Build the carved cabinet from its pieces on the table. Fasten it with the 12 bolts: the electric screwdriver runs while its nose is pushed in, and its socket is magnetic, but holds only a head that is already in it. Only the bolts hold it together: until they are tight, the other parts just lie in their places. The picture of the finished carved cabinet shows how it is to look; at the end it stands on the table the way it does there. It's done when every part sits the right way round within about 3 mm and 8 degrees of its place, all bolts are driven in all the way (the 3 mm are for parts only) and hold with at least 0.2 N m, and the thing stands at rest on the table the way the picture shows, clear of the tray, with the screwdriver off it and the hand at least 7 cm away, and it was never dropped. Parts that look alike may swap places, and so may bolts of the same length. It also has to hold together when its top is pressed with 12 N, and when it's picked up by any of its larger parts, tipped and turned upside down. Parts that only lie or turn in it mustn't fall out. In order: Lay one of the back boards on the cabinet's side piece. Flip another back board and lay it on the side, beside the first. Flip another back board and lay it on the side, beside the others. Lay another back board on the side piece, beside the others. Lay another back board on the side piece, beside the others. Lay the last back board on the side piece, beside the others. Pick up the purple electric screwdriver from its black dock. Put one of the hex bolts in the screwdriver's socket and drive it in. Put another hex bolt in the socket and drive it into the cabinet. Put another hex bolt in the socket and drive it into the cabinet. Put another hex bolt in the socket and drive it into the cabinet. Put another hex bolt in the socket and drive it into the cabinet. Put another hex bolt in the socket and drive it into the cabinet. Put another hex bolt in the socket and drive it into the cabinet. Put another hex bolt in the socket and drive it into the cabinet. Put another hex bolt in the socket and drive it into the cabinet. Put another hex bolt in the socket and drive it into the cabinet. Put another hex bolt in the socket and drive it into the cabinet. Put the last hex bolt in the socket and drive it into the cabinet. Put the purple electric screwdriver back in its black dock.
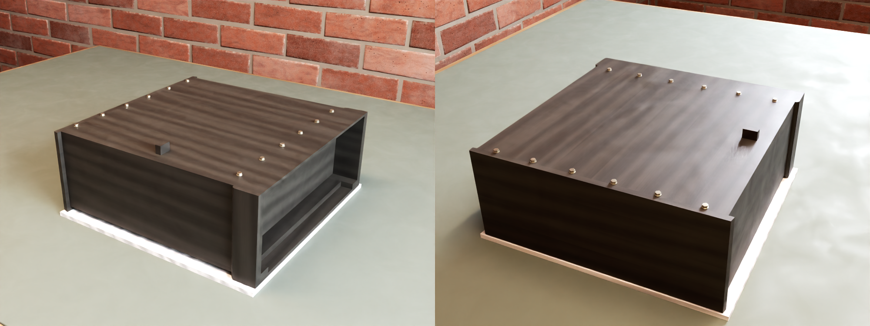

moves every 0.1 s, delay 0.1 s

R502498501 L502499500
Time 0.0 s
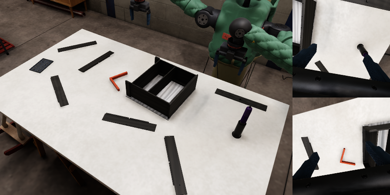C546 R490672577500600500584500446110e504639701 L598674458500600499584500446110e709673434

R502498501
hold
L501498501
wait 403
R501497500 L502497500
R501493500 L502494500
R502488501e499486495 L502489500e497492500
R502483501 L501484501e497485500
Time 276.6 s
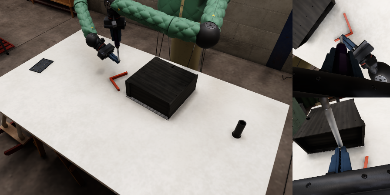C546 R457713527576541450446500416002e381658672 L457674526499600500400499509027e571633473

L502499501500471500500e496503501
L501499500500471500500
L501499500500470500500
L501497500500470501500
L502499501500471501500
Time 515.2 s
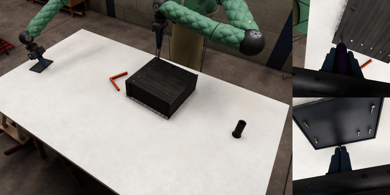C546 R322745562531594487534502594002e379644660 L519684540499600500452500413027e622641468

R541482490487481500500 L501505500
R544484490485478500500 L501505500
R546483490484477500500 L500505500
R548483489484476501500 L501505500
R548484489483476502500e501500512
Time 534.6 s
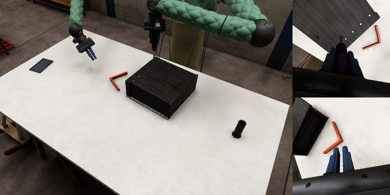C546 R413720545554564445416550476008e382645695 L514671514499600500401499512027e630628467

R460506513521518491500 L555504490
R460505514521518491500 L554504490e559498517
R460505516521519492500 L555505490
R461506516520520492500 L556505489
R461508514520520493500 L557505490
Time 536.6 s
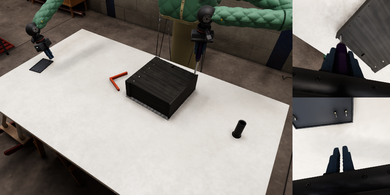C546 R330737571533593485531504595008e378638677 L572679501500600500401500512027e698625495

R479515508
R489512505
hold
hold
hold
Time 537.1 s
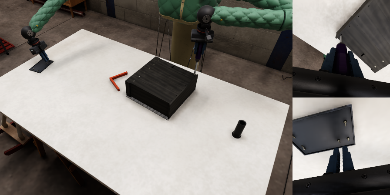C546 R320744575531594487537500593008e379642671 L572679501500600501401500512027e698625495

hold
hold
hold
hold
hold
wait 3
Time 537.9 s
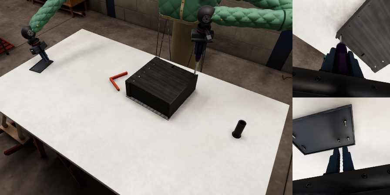C546 R320744574531594487537500593008e379642671 L572679501500600501401500512027e698625495

hold
hold
hold
hold
hold
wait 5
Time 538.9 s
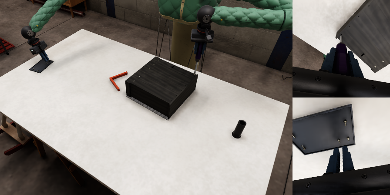C546 R320744574531594487537500593008e379642671 L572679501500600501401500512027e698625495

hold
R501499500 L501499500
R502505500500501500500 L501502499
R502510500 L501504497
R502511501500501500500 L501504498
R502508501 L501502499
R502504500 L501501501
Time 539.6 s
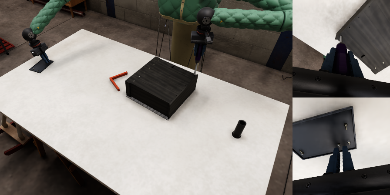C546 R320748575531594487538500592008e379644670 L571681500500600501401500512027e698626495

R501501499
R501500499
R501501499
hold
hold
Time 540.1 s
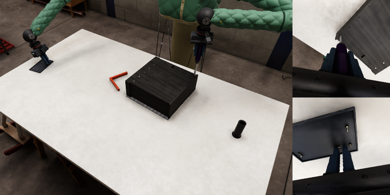C546 R320750574531594487538500592008e379645669 L571682500500600500401500512027e698626495

hold
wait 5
R501500501500500500492 L501500500
L502502500
L502502500
L502500501
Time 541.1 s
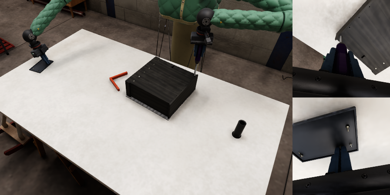C546 R320750574531594487538500592002e379645668 L572683500500600501401500512027e698626495

L502499501
L501499501
L501499501
hold
hold
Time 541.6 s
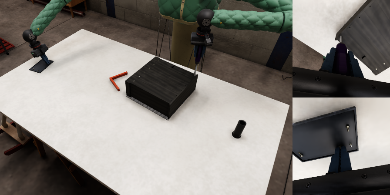C546 R320750574531594487538500592002e379645669 L572683500500600500401500512027e698626495

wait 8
R503497501 L501499500
R510489500 L501500500
R517481497499498500500 L501502500
R526477491496494500500 L501503501
R534478487493489500500 L502505501
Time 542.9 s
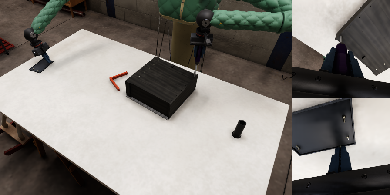C546 R325746573531594487537501593002e379643672 L571684500500600501401500512027e698626495

R540481485489483500500 L502506501
R543482485486479500500e500496511 L501506500
R544484486485477501500 L501505500
R545485486484476501500
R544488487484476502500 L502505501
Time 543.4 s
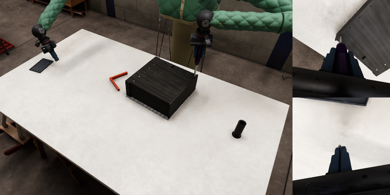C546 R345737565535591478505522598002e379639681 L571685500500600500401500512027e698627495

R547488486483476502500
R546487486483477503500
R547487484482477503500
R547487483482478504500 L502505501
R545488485482479504500
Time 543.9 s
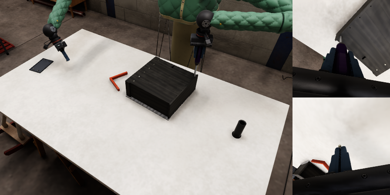C546 R368732558542585468464548580002e380639688 L572685500500600500401500512027e698627495

R544488485482479505500e500504500 L502505501
R545489484481479506500
R545488484481479507500 L502505500
R544487486481480507500
R546488485480480507500 L502506500
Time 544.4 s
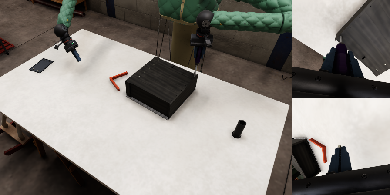C546 R388727550546579459437562547002e381641691 L572685500500600500401500512027e698628495

R547488485480480507500
R545488485480481508500 L501505501
R544488485480482509500e501508493
R544489486479482509500
R544489486479483510500 L502505501
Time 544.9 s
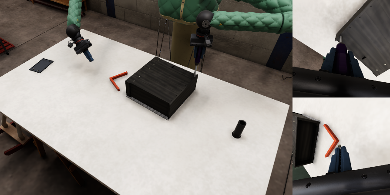C546 R413721542552569449419558495002e381645691 L572685500500600501401500512027e698628495

R545490487479484510500 L502506502
R546489486479484511500
R544489487479484511500
R545489486479484512500e501514485
R545489487479486511500
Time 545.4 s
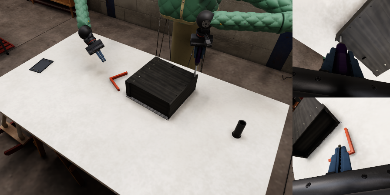C546 R435717535556559441417531453002e382651687 L572685500500600500401500512027e698627495

R542489487481488511500
R539492489484490509500
R533492489488492507500 L501505502
R526493492492496504500
R520494495496498502500 L500505501
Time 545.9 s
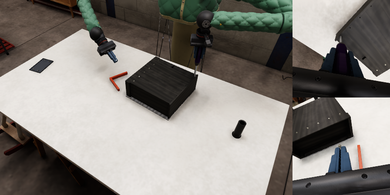C546 R454713528558551436425502434002e383657681 L572685500500600500401500512027e698627495

R511496498 L501505501
L501505501
hold
hold
hold
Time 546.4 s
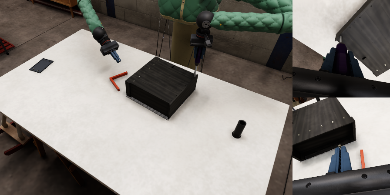C546 R458712527558550436426501433002e383658678 L572686500500600501401500512027e698627495

L501505501
hold
hold
hold
hold
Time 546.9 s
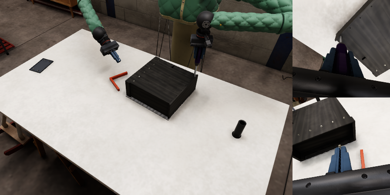C546 R458712527558550436426501433002e383658678 L572686500500600501401500512027e698627495

hold
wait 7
L500501501
L500495501
L496488502
L490484504
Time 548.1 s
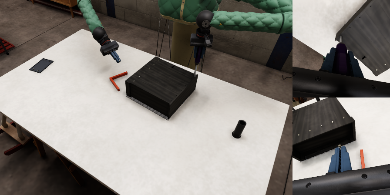C546 R458712527558550436425501433002e383658678 L571684500500600501401500512027e697627495

L479479507
L468479510e462499473
L457480512
L451482513
L449485513
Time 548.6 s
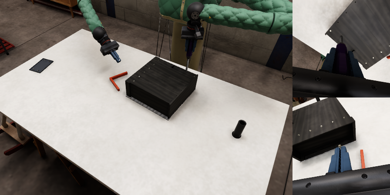C546 R458712527558550436425501433002e383658678 L557676504500600501401500512027e683627485

L448487514e435502470
Re500500495 L448489515
L448490515
L448490516
L449494516
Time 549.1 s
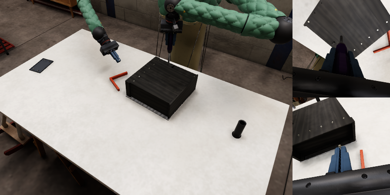C546 R458712527558550436426501433002e383657678 L529670511500600501401500512027e651627471

L450493515
L450493515
L451493515
L450493515
L450493514e442498500
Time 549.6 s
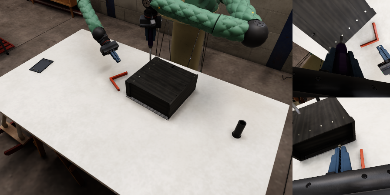C546 R457712527558550436425501433002e383657678 L503668518500600501401500512027e619628466

L450494513
L450496513
L450499515
L452501513
L455502509e454501510
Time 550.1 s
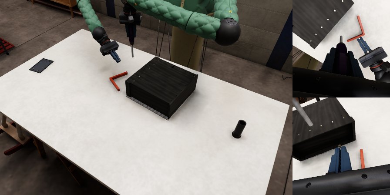C546 R457712527558550436426501433002e383657678 L476667526500600501401500512027e590627468

L464504506
L475507505
L488507503
L497502501
hold
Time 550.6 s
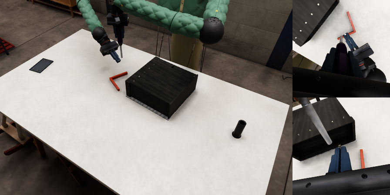C546 R457712527558550436426501433002e383657678 L461670528500600501401500512027e574628472

hold
hold
hold
hold
hold
hold
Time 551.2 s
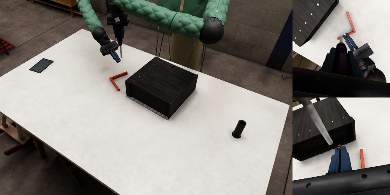C546 R457712527558550436425501433002e383657678 L461670528500600501401500512027e574628472

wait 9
L501498500
L496499497
L492500495
L492501496
L495501498
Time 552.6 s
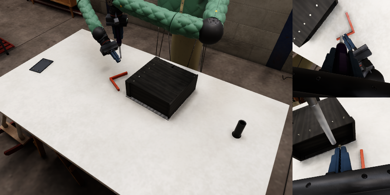C546 R457712527558550436425501433002e383657678 L460671527500600501401500512027e573628473

L498501499
hold
L502500501
L502500501
hold
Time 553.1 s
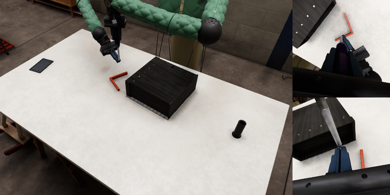C546 R457712527558550436426501433002e383657678 L458672526500600501401500512027e572629473

hold
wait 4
L502498500500499500500
L502498500500491500500
L501498500500482500500
L501498501499475500500
